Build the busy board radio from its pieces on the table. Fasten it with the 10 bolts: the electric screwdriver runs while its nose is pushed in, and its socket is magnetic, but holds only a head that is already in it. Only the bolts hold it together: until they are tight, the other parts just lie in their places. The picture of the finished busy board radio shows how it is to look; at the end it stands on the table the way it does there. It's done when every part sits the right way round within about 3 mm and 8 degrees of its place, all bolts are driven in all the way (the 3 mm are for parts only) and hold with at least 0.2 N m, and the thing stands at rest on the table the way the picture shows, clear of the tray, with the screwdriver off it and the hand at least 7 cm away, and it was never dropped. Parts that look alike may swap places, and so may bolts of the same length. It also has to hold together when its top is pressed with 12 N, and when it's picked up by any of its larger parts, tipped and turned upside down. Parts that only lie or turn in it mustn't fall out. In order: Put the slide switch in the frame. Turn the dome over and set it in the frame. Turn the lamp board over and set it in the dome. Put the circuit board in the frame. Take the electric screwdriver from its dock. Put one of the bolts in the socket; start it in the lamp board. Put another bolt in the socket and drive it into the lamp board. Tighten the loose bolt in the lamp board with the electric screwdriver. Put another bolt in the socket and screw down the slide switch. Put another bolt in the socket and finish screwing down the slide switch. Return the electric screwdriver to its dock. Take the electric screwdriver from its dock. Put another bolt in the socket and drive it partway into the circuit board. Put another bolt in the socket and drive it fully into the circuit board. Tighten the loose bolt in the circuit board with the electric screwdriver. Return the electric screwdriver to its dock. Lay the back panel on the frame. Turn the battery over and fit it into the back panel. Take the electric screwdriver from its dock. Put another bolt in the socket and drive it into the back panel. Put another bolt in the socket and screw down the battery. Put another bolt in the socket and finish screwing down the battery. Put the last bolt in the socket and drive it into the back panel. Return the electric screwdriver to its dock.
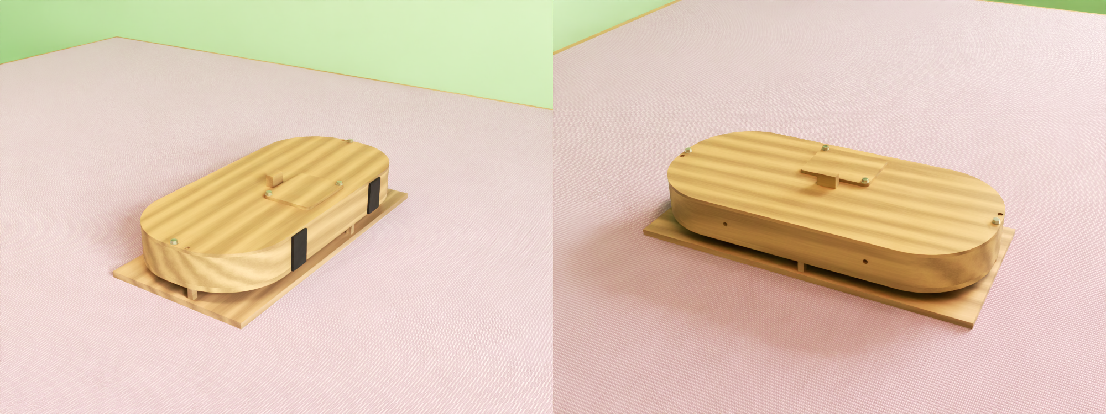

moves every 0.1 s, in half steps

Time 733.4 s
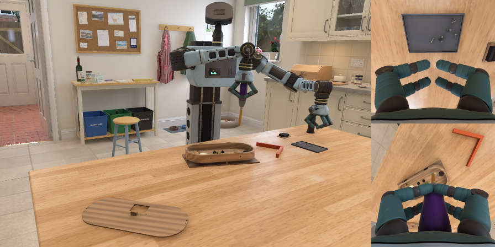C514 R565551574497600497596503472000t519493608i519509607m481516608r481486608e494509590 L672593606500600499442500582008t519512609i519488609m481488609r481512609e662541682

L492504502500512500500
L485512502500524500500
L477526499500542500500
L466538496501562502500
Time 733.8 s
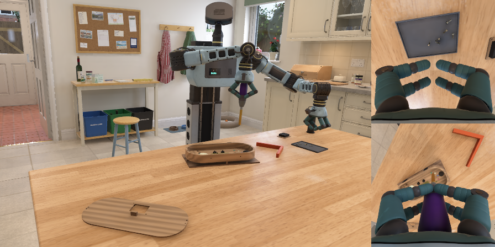C514 R565551574497600497596503472000t519493608i519509607m481516608r481486608e494509590 L669596606499600500457500590008t519512609i519488609m481488609r481512609e662542682

L456550495499584503500
L450556493499594503500
L451556495499592503500
L457550497499578503500
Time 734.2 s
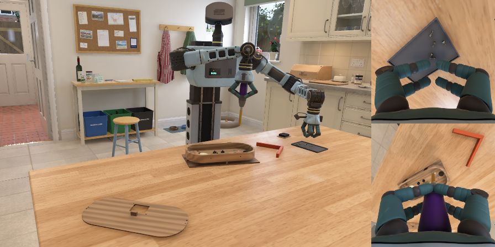C514 R565551574497600497596503472000t519493608i519509607m481516608r481486608e494509590 L662606604498600501509500600008t519512609i519488609m481488609r481512609e660545681

L469536497498558501500
L478522498498538501500
L488510500498520501500
hold
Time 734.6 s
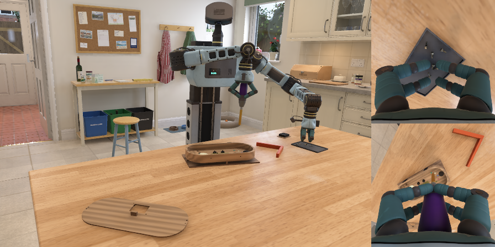C514 R565551574497600497596503472000t519493608i519509607m481516608r481486608e494509590 L658610604497600500531501595008t519512609i519488609m481488609r481512609e659546680

hold
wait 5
L497504502500498500500
L497510502
L497520502500496500500
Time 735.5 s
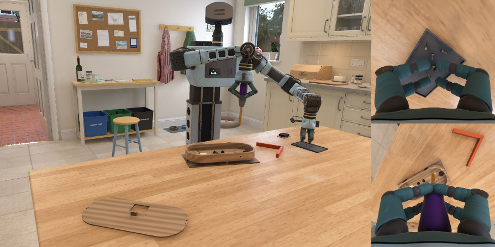C514 R565551574497600497596503472000t519493608i519509607m481516608r481486608e494509590 L658611604497600500530501595008t519512609i519488609m481488609r481512609e659546680

L499526503500494500500
L499530503
L499526503499496498500
L498520501
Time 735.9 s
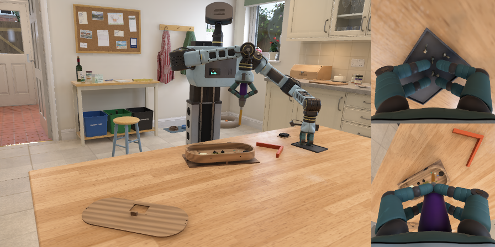C514 R565551574497600497596503472000t519493608i519509607m481516608r481486608e494509590 L658616604497600500528501596008t519512609i519488609m481489609r481512609e657548680

L497516504
hold
L497514504t500496501i500504501m500503502r500497502
Lm500503502r500497502
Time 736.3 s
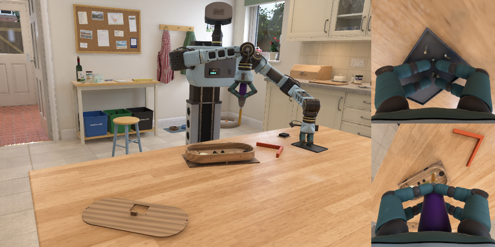C514 R565551575497600497596502472000t519493608i519509607m481516608r481486608e494509590 L658616604498600499527501596006t519511608i519489608m481489607r481511607e657548680

Lt500496501m500503502r500497502
Lt500496501i500504501m500503502r500497502
Li500504501m500503502r500497502
L499510503t500500501i500501500m500500501r500500501
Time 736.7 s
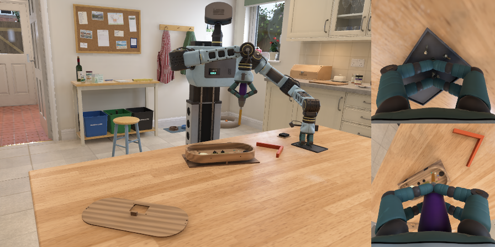C514 R565551575497600497596502472000t519493608i519509607m481516608r481486608e494509590 L658616604498600499527501596000t519505608i519494608m481494607r481506607e657548680

L499508503t500500499i500502498m500502499r500498499
L499506503t500499499i500503498m500503499r500497499
L499504503i500503499
L499502503i500502500
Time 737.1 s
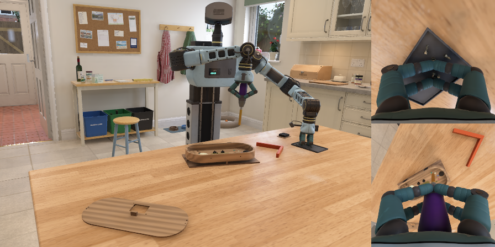C514 R565551574497600497596503472000t519493608i519509607m481516608r481486608e494509590 L658616604498600500527501596000t519505607i519495607m481494607r481506607e657548679

L497500504
hold
L499500503
L498498501
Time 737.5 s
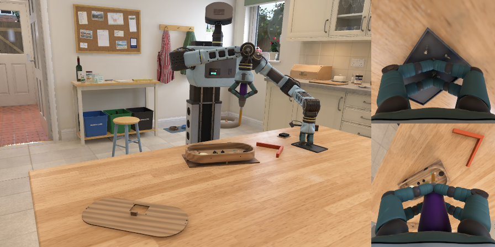C514 R565551574497600497596503472000t519493608i519509607m481516608r481486608e494509590 L658616604497600500527501596000t519505608i519495608m481494607r481506607e657548680

hold
L498496501t500498499i500503498m500504498r500496498
L497494502
L497488502t500497498i500504497m500505497r500495497
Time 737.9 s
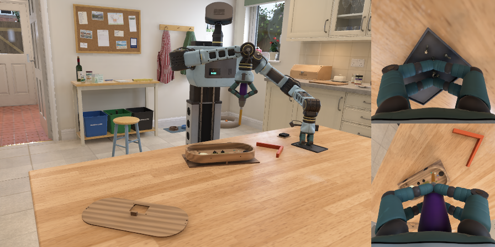C514 R565551574497600497596503472000t519493608i519509607m481516608r481486608e494509590 L658616604497600500527501596000t519505608i519495608m481494608r481506608e657548680

L497482504i500505497m500506496r500494496
L499474503t500496498i500505496
L499470503i500506496m500507496r500493496
L499472503t500496497i500507495m500507495r500493495
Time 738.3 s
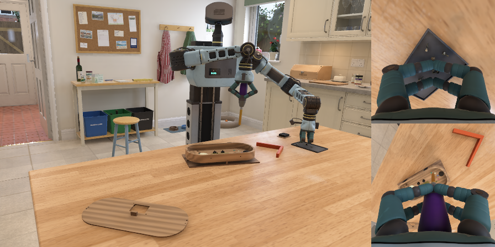C514 R565551574497600497596503472000t519493608i519509607m481516608r481486608e494509590 L658612604497600500527501596000t519505608i519495608m481494608r481506608e658547680

L497478504t500495496m500508494r500492494
Li500508494
L498492501i500509493m500509493r500491493
Lt500494496
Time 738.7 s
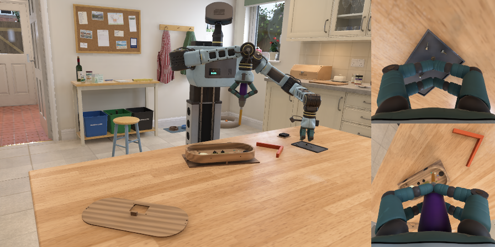C514 R565551574497600497596503472000t519493608i519509607m481516608r481486608e494509590 L658610604497600500528501596000t519505608i519495608m481495608r481505608e659546681

Lt500494495i500509492m500510492r500490492
Li500510492
Lt500493494i500511491m500511491r500489491
hold
Li500511490m500512490r500488490
Li500512490
R497498504 L497498504t500492493i500512489m500513489r500487489
R501500506501498497500 L493498504499498503500i500513489
R505504513503494494500 L490498506498494505500
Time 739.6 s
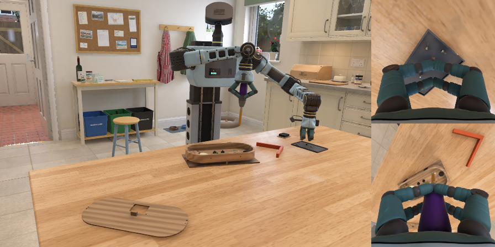C514 R566551575497600497596502473000t519493608i519509607m481516608r481486608e494509590 L658609604497600500527501596000t519505608i519495608m481495608r481505608e659546681

R511506519507490487500 L484498512498490508500
R515512531508486482500 L475498516495486512500
R521518541511480475500 L467498523493482516500i500512489m500512489r500488489
R525524553513476470500 L459498525491478521500t500494495i500509492m500510492r500490492e510498538
